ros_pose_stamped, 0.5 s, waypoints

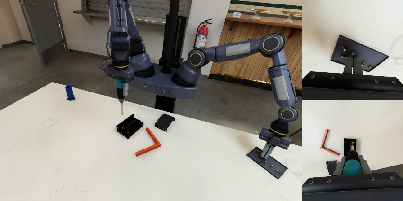R 468 -91 1011, 2 0 -100, -18 -98 0, 33. L 375 613 784, 33 -9 -94, 27 96 0, 3. Base. Camera 1037 223 1420, -78 -24 -57, -33 94 6
right_pose: {position: {x: 0.4683, y: -0.0907, z: 1.0111}, orientation: {x: -0.996, y: 0.093, z: -0.011, w: 0.001}}
right_gripper: {position: 0.0332}
left_pose: {position: {x: 0.3745, y: 0.6125, z: 0.7837}, orientation: {x: 0.133, y: 0.976, z: -0.024, w: 0.173}}
left_gripper: {position: 0.0028}
base: {forward: 0.0000, left: 0.0000, turn_left: 0.000}

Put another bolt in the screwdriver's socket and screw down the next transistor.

right_pose: {position: {x: 0.4683, y: -0.0908, z: 1.0122}, orientation: {x: -0.996, y: 0.093, z: -0.012, w: 0.001}}
right_gripper: {position: 0.0002}
left_pose: {position: {x: 0.3737, y: 0.6119, z: 0.8129}, orientation: {x: 0.133, y: 0.976, z: -0.024, w: 0.173}}
left_gripper: {position: 0.0000}
base: {forward: 0.0000, left: 0.0001, turn_left: 0.000}
